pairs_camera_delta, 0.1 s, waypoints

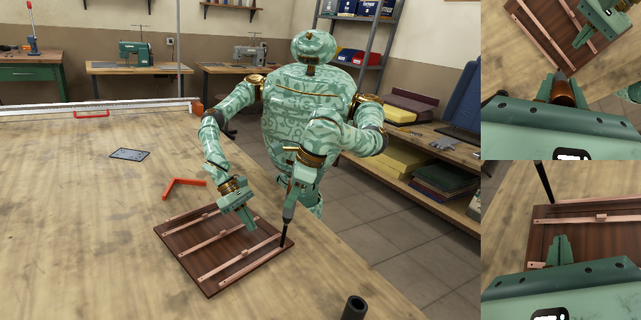R 33 200 857, 50 86 -5, -61 32 -72, 2. L 128 103 741, -29 83 47, 23 -42 88, 30. Base. Camera 598, 8 -89 -45

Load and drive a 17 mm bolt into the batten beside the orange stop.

R: position x=-1 y=+6 z=+1 rotation rx=-0.2 ry=+0.0 rz=+0.2 grip=-2 | L: position x=-1 y=+3 z=+1 rotation rx=+0.2 ry=+0.1 rz=+0.4 grip=-30 | base forward=+0 left=+0 turn_left=+0.0
